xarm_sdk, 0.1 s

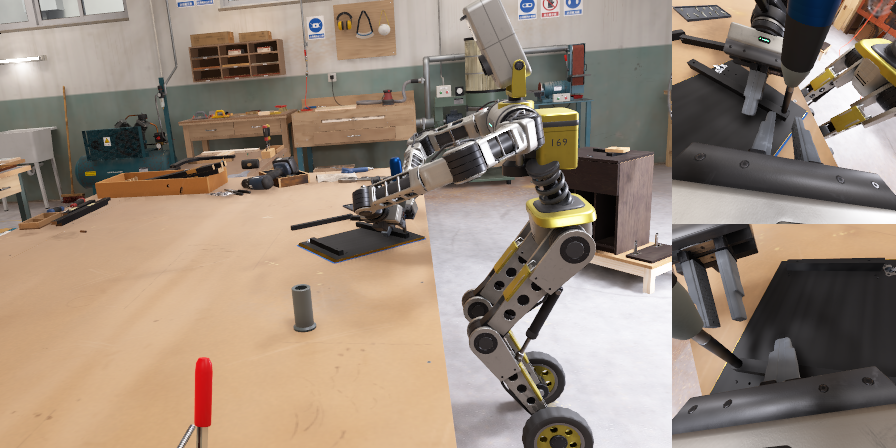R 436 131 23, 37 73 -58, 90 -44 1, 0. L 401 193 65, -34 -79 -51, -92 39 0, 24. Base. Camera 317 1846 521, 15 -95 -26, -99 -13 -8
right.set_servo_cartesian([436.1, 131.3, 22.7, 179.3, -54.8, 64.3])
right.set_gripper_position(0)
left.set_servo_cartesian([400.7, 193.2, 65.1, 179.6, -59.1, -112.8])
left.set_gripper_position(185)
base.move(0.0, 0.0, 0.0)

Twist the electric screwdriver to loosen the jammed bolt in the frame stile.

right.set_servo_cartesian([434.8, 127.5, 1.2, 180.0, -51.9, 63.3])
left.set_servo_cartesian([400.0, 181.8, 55.9, 179.4, -59.8, -117.3])
